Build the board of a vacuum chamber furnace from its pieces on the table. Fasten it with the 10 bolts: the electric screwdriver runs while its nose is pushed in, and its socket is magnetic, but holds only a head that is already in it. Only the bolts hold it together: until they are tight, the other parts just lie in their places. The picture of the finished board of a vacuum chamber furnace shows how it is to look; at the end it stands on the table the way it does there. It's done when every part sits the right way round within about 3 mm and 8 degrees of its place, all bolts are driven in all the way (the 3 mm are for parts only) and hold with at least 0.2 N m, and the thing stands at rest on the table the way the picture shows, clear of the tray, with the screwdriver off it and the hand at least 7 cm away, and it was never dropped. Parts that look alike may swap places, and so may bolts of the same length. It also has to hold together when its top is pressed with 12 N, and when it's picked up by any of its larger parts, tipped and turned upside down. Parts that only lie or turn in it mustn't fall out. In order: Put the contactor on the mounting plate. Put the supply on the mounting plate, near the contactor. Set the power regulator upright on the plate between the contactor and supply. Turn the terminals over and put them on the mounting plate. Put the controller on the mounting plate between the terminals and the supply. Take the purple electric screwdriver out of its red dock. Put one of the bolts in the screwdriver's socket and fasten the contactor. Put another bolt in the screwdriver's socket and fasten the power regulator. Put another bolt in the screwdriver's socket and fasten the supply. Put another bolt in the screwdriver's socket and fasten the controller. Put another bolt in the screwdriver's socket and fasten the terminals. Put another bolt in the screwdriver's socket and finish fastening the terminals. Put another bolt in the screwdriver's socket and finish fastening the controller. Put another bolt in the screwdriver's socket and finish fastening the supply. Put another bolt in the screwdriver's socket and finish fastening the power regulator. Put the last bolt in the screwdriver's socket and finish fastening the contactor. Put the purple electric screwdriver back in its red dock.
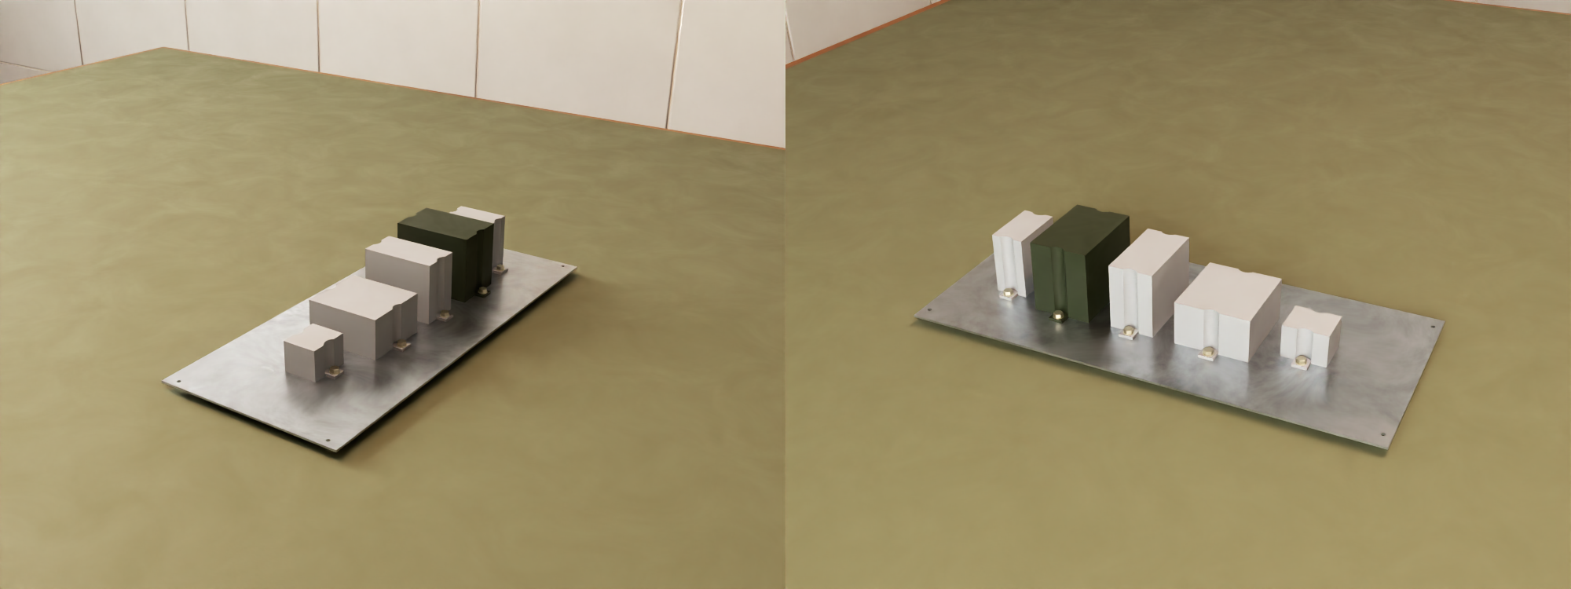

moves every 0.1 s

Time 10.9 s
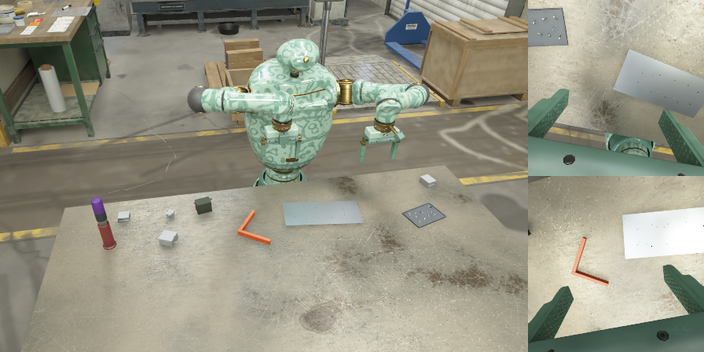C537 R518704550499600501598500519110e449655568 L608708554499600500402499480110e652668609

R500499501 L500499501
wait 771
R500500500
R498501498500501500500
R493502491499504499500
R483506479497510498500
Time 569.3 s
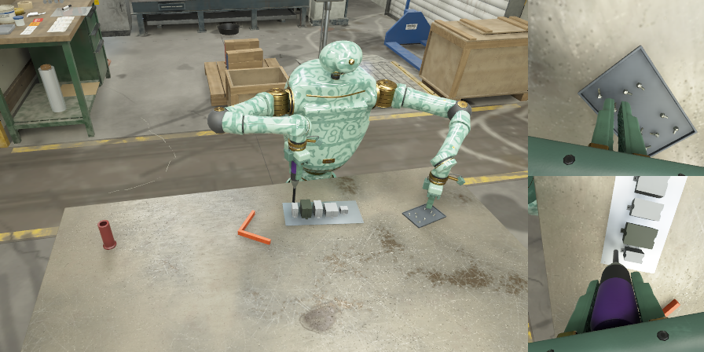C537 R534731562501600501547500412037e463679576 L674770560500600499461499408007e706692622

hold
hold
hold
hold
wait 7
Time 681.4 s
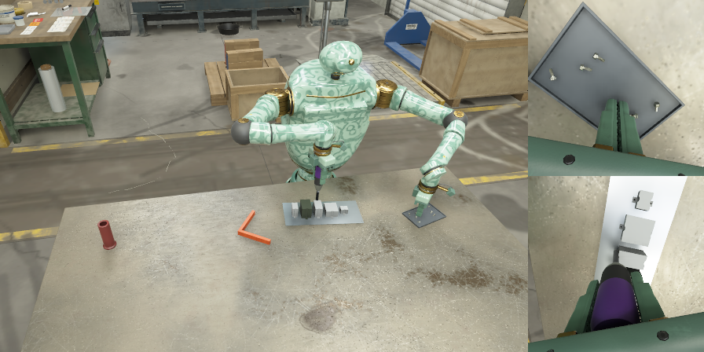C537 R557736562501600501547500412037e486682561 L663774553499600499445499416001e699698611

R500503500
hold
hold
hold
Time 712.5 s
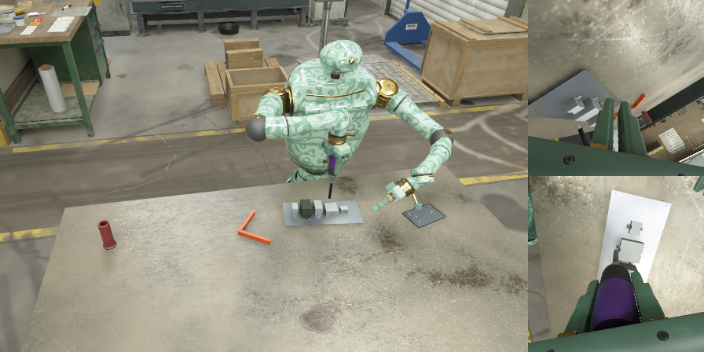C537 R570727564501600500547500412037e499676557 L609754536425563483464439430007e689716606

R500519503 L538505509483519481500
R499512501 L538506510484521481500
R499505501 L538506510486522481500
L538506509487522481500
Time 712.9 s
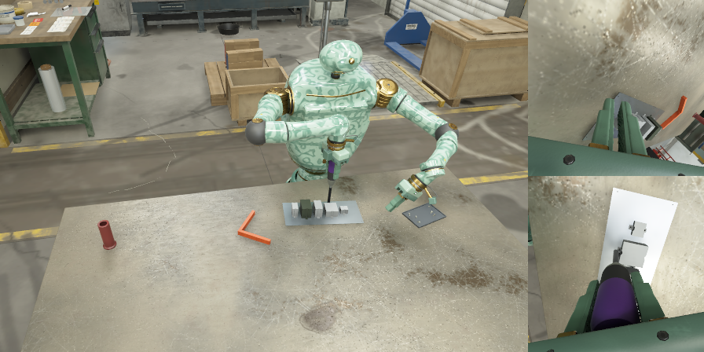C537 R570732564501600500547500412037e498680557 L625757539440579487431440460007e694712609

L539506509487523481500
L538505509489524482500
L538504510490525482500
L539504510491526482500
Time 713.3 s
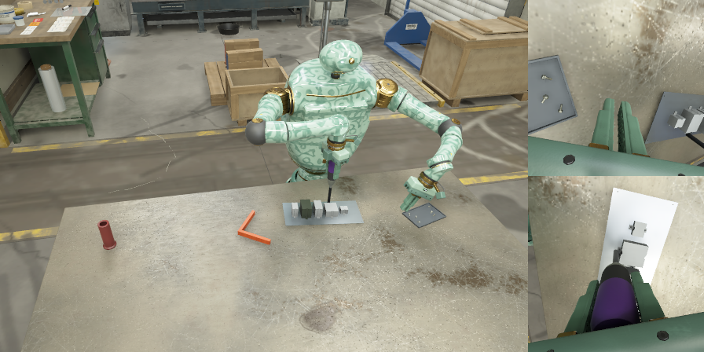C537 R570732564501600500547500412037e498680557 L642759542458590491410458498007e697708613

L540504510493527483500
L540505509495527483500
L538506509496528483500
L538506509497528483500
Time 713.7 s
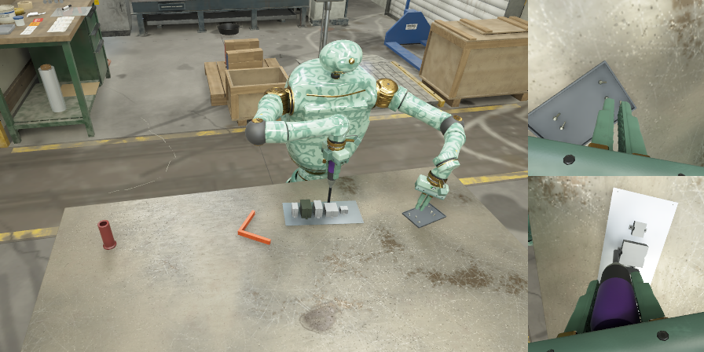C537 R570732564501600500547500412037e498680557 L658761546478598496409481538007e700706615

L538506509498527484500
L536506507500526486500
L531509505501522488500
L522513503501515491500
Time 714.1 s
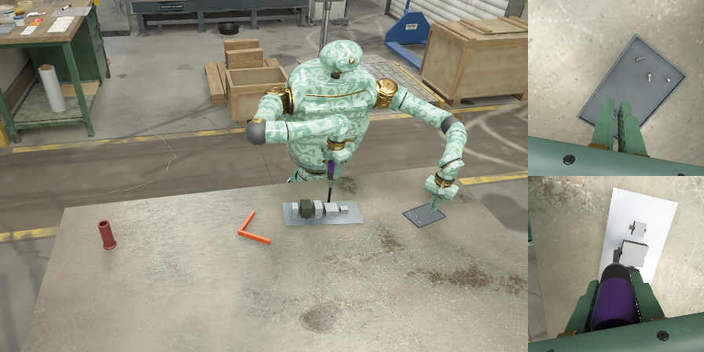C537 R570732564501600500547500412037e498680557 L672765548496600500426497567007e701705617

L512515503500508495500
L505512503500503498500
L501507502
L500503501
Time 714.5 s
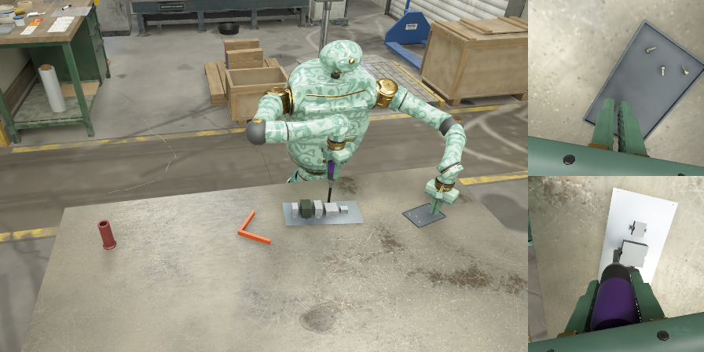C537 R570732564501600500547500412037e498680557 L674770549499600500429499570007e701708618

hold
hold
hold
hold
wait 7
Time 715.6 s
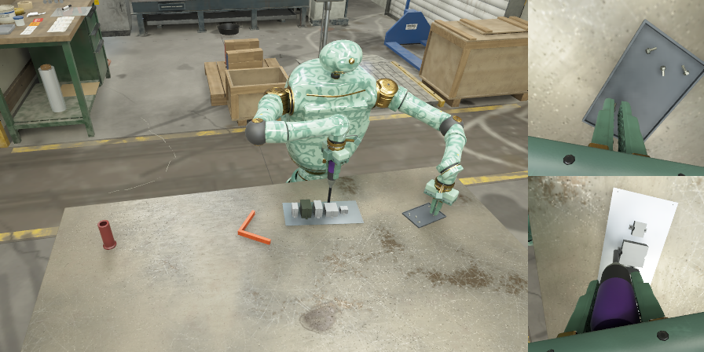C537 R570732564501600500547500412037e498680557 L674770549499600500429499570007e701708618

hold
hold
hold
hold
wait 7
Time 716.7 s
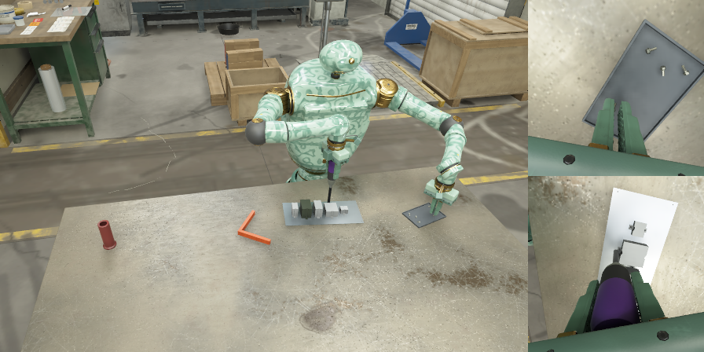C537 R570732564501600500547500412037e498680557 L674770549499600500429499570007e701708618

hold
hold
hold
hold
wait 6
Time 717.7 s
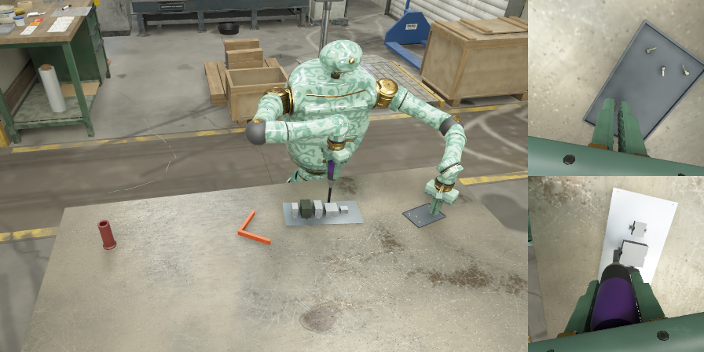C537 R570732564501600500547500412037e498680557 L674770549499600500429499570007e701708618

hold
hold
hold
hold
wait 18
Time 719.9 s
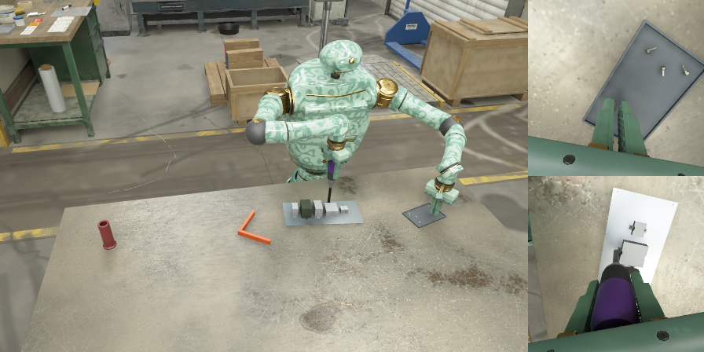C537 R570732564501600500547500412037e498680557 L674770549499600500429499570007e701708618

hold
hold
hold
hold
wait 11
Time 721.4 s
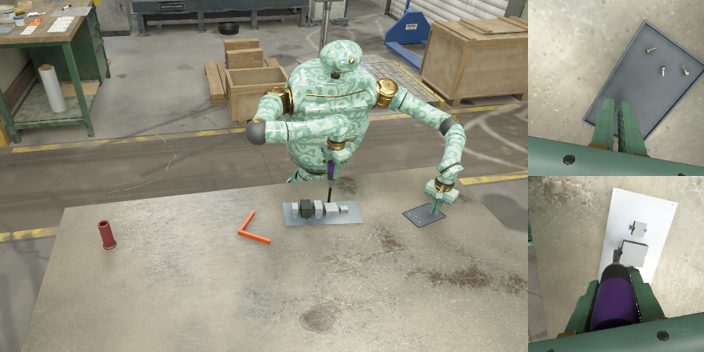C537 R570732564501600500547500412037e498680557 L674770549499600500429499570007e701708618

hold
hold
hold
hold
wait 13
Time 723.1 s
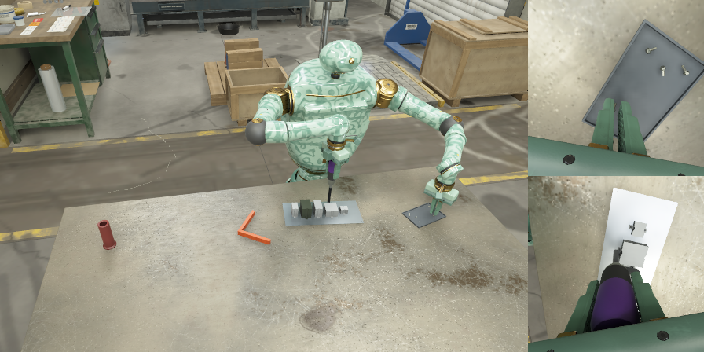C537 R570732564501600500547500412037e498680557 L674770549499600500429499570007e701708618

hold
hold
hold
hold
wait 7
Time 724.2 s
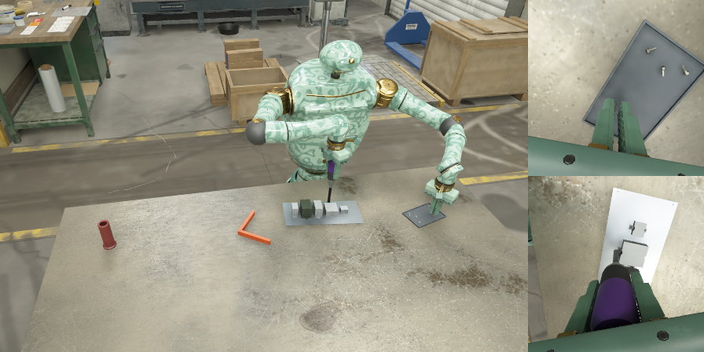C537 R570732564501600500547500412037e498680557 L674770549499600500429499570007e701708618

hold
hold
hold
hold
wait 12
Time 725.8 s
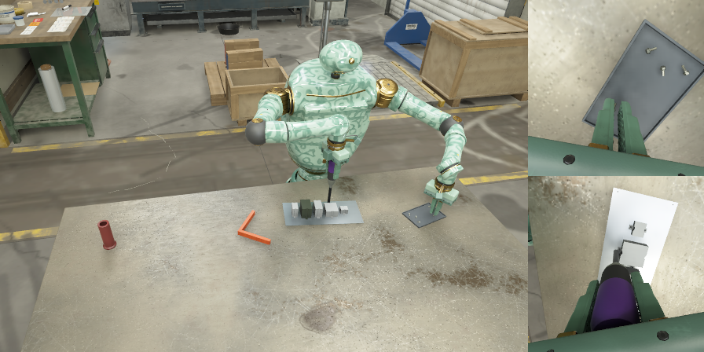C537 R570732564501600500547500412037e498680557 L674770549499600500429499570007e701708618

hold
hold
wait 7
R500499500
R500499499 L499501501
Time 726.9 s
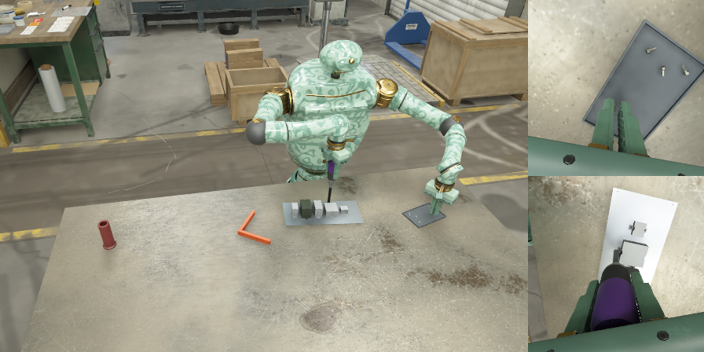C537 R570732564501600500547500412037e498680557 L674770549499600500429499570007e701708618

R501499498 L499503500
R502500497 L499504500
R502501497 L500504500
R501501498 L500505500
